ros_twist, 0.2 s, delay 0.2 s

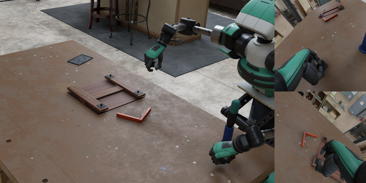R 572 -229 933, 0 0 -100, 97 26 0, 8, tips 17 31 107, 18 64 108, 6 43 74, -10 40 66, -21 39 59. L 574 356 783, -14 -15 -98, -71 70 -1, 0, tips 18 -36 107, 19 -54 108, 7 -44 67, -10 -42 59, -21 -40 54. Base. Camera 1445 1248 1714, -41 -78 -47, -89 44 5

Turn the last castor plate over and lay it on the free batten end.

right_twist: {linear: {x: 0.000, y: 0.000, z: 0.000}, angular: {x: 0.00, y: 0.00, z: 0.00}}
right_gripper: {position: 0.008}
right_thumb: {thumb_x: 0.000, thumb_y: 0.000, thumb_z: 0.000}
right_index: {index_x: 0.000, index_y: 0.000, index_z: 0.000}
right_middle: {middle_x: 0.000, middle_y: 0.000, middle_z: 0.000}
right_ring: {ring_x: 0.000, ring_y: 0.000, ring_z: 0.000}
right_little: {little_x: 0.000, little_y: 0.000, little_z: 0.000}
left_twist: {linear: {x: 0.028, y: 0.006, z: 0.058}, angular: {x: 0.00, y: 0.00, z: 0.98}}
left_gripper: {position: 0.000}
left_thumb: {thumb_x: 0.000, thumb_y: 0.000, thumb_z: 0.000}
left_index: {index_x: 0.000, index_y: 0.000, index_z: 0.000}
left_middle: {middle_x: 0.000, middle_y: 0.000, middle_z: 0.000}
left_ring: {ring_x: 0.000, ring_y: 0.000, ring_z: 0.000}
left_little: {little_x: 0.000, little_y: 0.000, little_z: 0.000}
cmd_vel: {linear: {x: 0.000, y: 0.000}, angular: {z: 0.00}}
